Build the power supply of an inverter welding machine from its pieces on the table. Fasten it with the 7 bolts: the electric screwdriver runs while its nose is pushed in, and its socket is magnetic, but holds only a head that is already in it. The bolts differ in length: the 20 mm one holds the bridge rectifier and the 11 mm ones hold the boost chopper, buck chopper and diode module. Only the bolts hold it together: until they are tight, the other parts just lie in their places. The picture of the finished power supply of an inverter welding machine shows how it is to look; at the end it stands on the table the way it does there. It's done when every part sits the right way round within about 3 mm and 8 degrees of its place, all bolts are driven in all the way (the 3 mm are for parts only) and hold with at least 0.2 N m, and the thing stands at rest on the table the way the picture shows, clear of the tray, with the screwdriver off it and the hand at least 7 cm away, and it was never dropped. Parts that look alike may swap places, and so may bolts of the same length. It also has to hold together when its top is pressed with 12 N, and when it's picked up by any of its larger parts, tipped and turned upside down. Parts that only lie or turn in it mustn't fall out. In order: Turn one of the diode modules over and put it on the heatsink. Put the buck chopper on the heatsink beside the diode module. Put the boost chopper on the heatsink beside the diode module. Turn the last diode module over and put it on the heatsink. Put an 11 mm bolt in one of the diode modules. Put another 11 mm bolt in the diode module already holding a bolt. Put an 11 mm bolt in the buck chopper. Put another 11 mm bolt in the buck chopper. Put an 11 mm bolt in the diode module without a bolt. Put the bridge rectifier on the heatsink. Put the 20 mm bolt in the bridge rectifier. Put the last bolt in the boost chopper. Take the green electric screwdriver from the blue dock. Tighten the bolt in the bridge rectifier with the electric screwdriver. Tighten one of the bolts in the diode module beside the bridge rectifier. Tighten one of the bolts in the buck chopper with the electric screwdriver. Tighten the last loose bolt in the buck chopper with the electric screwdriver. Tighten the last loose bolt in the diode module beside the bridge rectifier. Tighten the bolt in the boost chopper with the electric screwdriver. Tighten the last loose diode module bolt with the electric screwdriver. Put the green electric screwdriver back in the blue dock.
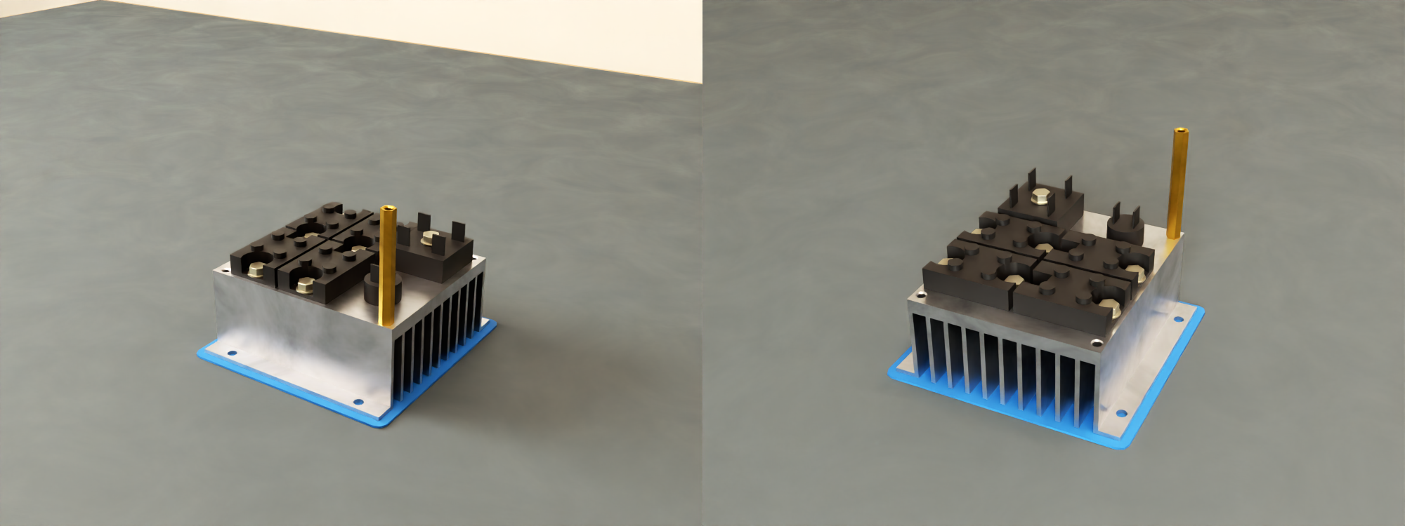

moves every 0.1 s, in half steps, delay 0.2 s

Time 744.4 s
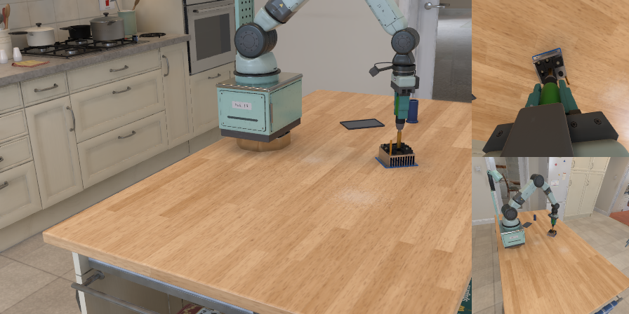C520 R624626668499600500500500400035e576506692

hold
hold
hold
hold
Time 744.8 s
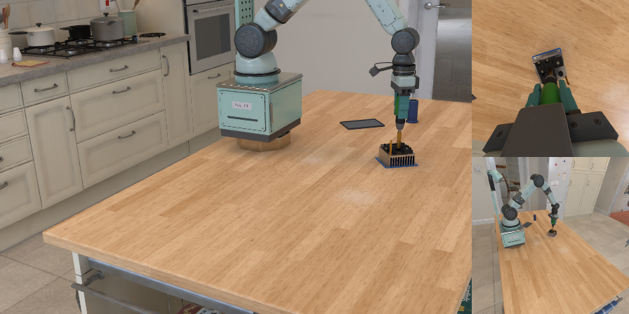C520 R624626668499600500500500400035e576506692

hold
hold
hold
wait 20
R497504501
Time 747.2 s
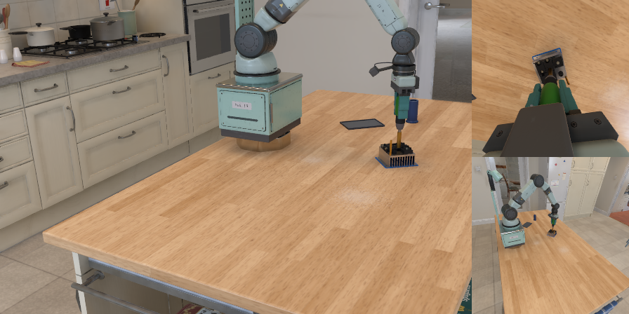C520 R624626668499600500500500400035e576506692

R497494501
R496486502
R497482501
R493476500
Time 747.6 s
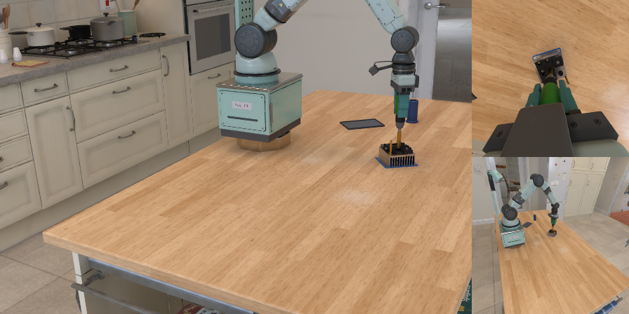C520 R624624668500600500500500400035e575505693

R485482497
R475488495
R466494496
R463498497
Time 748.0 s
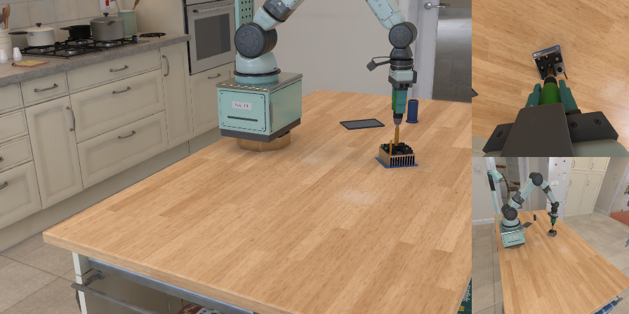C520 R621621667500600500500500400035e572502693

R468500497
R478502497
R489506498
R497508498
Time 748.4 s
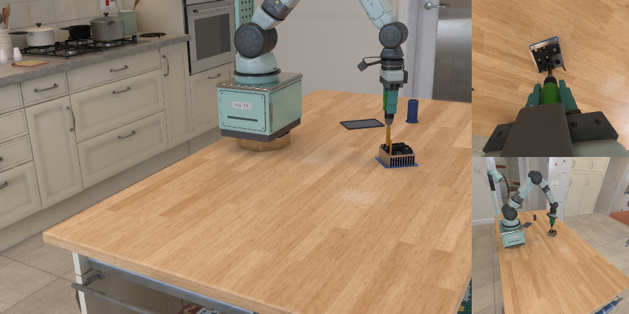C520 R615621667500600500500500400035e569500693

R501506498
R503502499
R502502501
R502504501
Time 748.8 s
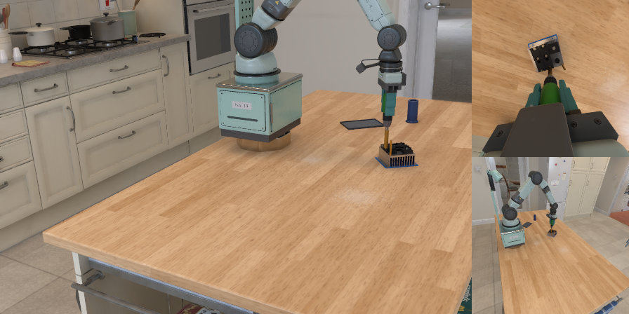C520 R614623667500600500500500400035e570501692

R500504500
R500506500
R498510499
R500512500
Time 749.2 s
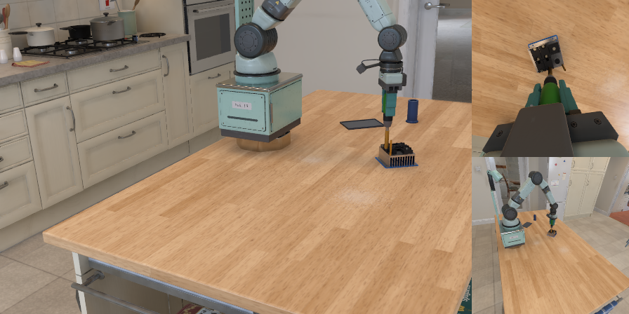C520 R614623667499600500500500400035e570501692

R500512500
R499512502
hold
hold
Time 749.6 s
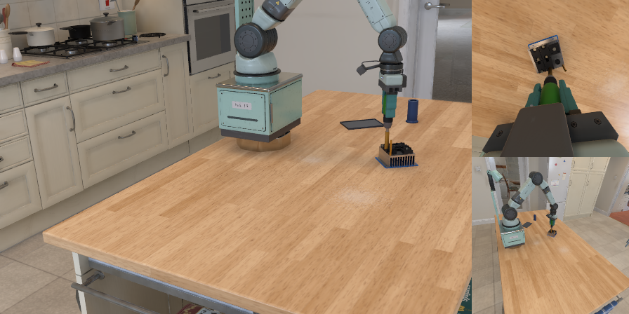C520 R614624667500600500500500400035e571502692

hold
hold
hold
hold
